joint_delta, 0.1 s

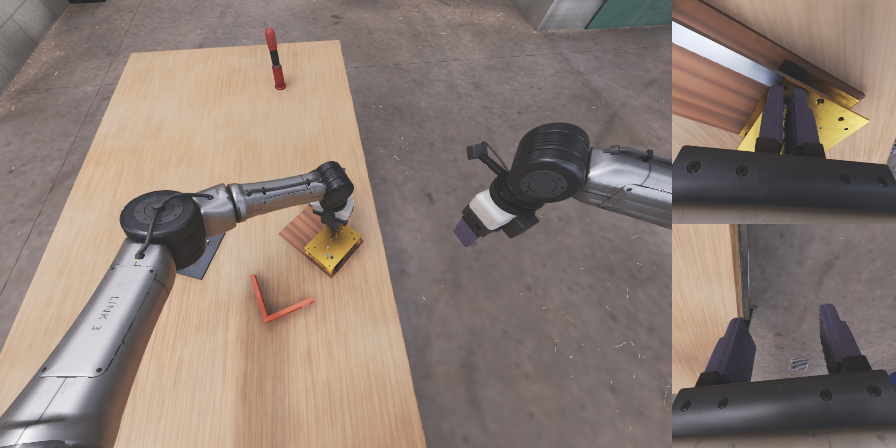R joints 104 55 -103 119 96 -84 -145, 451 -251 282, 0 0 -100, 46 -89 0, 60. L joints 75 11 -101 69 81 -73 -139, 579 22 57, 0 0 -100, -33 -94 0, 6. Torso joints 336. Base. Head 2 62. Camera 224 2 706, 47 2 -88, 3 -100 0

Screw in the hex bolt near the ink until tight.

L500501500501499501445505 B500500500 E499500
